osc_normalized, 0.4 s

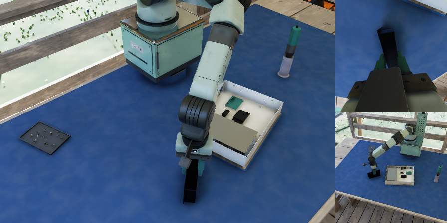R 486 -318 69, 0 0 -100, 77 63 0, 34. Camera 876 -760 830, -55 49 -68, 67 74 0

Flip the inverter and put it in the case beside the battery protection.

[0.002, 0.002, 0.043, 0.000, 0.000, 0.000, 0.99]
